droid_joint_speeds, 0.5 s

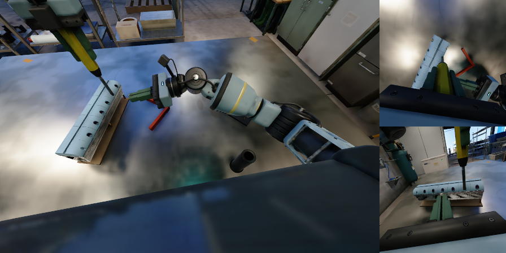R joints 90 19 -64 89 -65 37 -56, 532 119 901, 0 99 -16, 100 0 0, 2. L joints 141 30 -94 70 103 -101 40, 615 223 1004, 0 -1 -100, 0 -100 1, 30. Torso joints 321. Base. Camera 208 -12 1206, 51 -9 -85, -17 -99 0

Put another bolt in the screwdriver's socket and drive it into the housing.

[0.00, 0.00, 0.00, 0.01, 0.00, 0.00, 0.00, 1.00, 0.03, -0.01, 0.02, -0.03, 0.01, -0.04, -0.01, 1.00, 0.000, 0.000, 0.000, 0.000]
